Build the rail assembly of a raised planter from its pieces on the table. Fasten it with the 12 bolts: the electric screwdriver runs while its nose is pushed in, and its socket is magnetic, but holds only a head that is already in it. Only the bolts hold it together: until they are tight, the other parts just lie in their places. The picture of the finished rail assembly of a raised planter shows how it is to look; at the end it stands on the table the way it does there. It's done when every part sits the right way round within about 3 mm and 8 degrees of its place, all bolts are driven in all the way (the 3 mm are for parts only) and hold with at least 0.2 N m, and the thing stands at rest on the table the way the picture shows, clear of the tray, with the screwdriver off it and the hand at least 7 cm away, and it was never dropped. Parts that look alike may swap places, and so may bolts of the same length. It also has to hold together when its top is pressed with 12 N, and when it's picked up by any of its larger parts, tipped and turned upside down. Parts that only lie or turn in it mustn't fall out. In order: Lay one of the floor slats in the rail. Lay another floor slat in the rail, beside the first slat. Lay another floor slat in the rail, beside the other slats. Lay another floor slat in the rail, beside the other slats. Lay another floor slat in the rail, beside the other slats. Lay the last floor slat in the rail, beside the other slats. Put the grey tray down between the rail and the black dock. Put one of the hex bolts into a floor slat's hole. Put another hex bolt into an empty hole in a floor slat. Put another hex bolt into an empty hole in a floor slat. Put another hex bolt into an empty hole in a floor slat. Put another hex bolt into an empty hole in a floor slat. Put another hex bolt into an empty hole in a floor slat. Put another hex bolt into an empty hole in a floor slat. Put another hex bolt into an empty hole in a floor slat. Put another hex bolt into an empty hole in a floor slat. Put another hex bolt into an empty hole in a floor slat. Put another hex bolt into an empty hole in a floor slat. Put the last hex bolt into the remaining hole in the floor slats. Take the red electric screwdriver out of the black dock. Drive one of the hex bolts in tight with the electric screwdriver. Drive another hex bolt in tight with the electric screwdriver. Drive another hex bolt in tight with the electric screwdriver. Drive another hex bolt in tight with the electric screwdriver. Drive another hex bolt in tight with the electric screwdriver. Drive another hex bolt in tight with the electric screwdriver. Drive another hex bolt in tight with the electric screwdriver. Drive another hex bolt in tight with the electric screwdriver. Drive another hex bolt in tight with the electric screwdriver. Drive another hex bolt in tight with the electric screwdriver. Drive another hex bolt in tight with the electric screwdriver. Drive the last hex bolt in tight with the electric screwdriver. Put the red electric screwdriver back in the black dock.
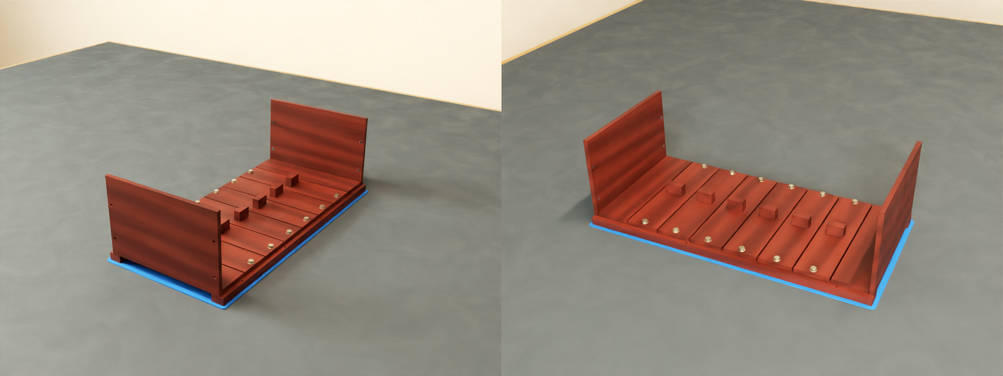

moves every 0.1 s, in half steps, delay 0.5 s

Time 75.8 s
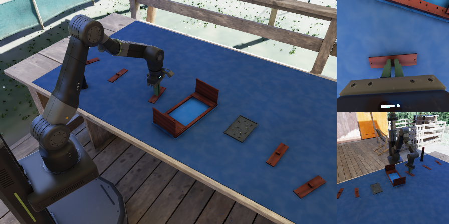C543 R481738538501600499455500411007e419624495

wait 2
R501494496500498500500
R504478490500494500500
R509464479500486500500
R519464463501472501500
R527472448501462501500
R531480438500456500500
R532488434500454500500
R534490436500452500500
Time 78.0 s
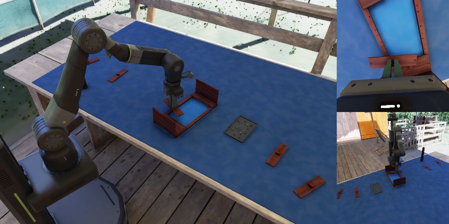C543 R502726499499600500551500414007e427619475

hold
hold
hold
hold
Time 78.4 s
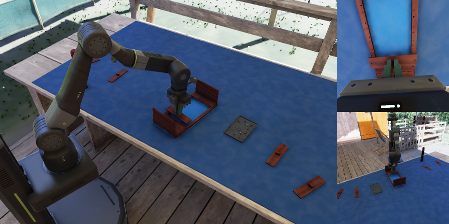C543 R507730490499600500570501428007e432621472

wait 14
R497502500501500499500
R497506500
R497508500503498497500
R497508500
R497506500
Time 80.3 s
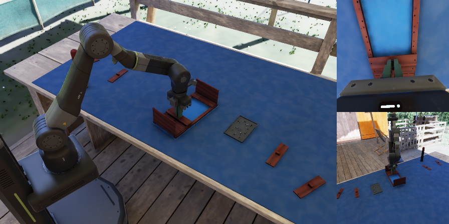C543 R507733490499600499570500429007e433622472

R497506500
R497504500
hold
hold
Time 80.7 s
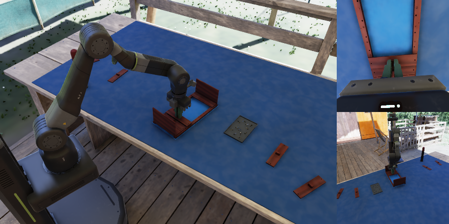C543 R507734490500600501571500429007e433622472

hold
hold
hold
hold
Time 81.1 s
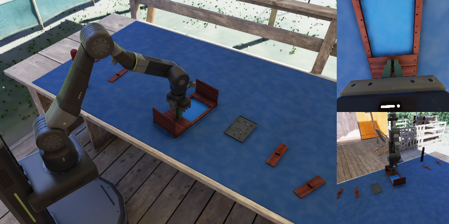C543 R507735490501600501571500429007e433622472

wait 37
R499500499500500500519
hold
hold
hold
hold
hold
R497492503
R492474509500504500500
R479462522500510500500
R459462543500518500500
R442472561500526500500
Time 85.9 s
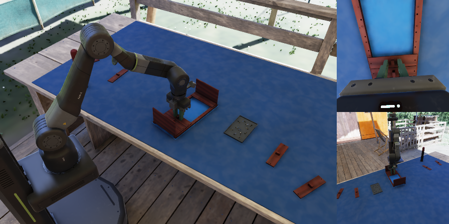C543 R507736490501600501571500429026e433622472

R434482572500530500500
R431488575500532500500
R430492577500532503500
R430492577501532501500
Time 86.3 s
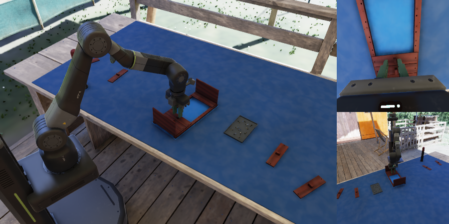C543 R505731492501600501568500427026e430620472

R430494577501534501500
R430492577501534501500
R431494575501532501500
R430496574500532500500
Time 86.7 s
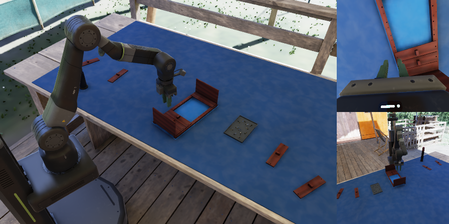C543 R492727507502600500551500414026e420616477

R430496574499532501500
R428494575500532503500
R430494577501532501500
R430494577501532501500
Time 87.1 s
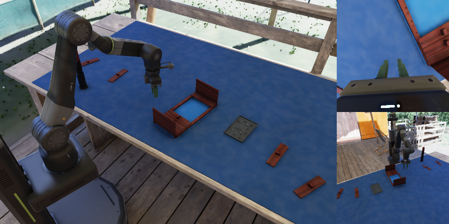C543 R477725524501600501527500404026e412614482

R428494575501534501500
R428496575501534501500
R431494575500532500500
R431492575500532500500
